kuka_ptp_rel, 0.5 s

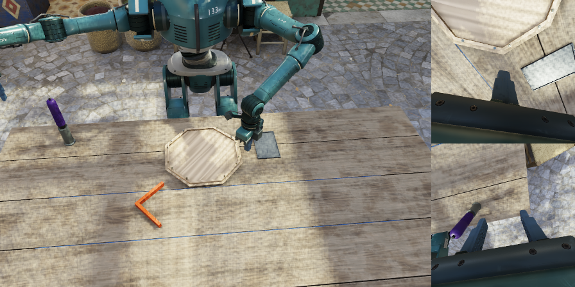R joints 91 77 -65 41 -110 107 -39, 349 -725 305, 0 -1 -100, -1 -100 1, 60. L joints 99 31 -122 91 -82 63 -78, 490 159 114, 0 0 -100, -72 69 0, 0. Torso joints 408. Base. Camera 1306 -39 1064, -66 6 -75, 9 100 0

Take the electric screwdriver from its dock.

R: PTP_REL {A1 0.05, A2 -0.28, A3 -0.04, A4 -0.69, A5 -0.14, A6 -0.16, A7 -0.38}
L: PTP_REL {A1 -0.02, A2 -0.18, A3 0.02, A4 -0.12, A5 0.03, A6 0.08, A7 0.06}
SET_base({forward -26.4, left 76.5, turn_left 0.08})
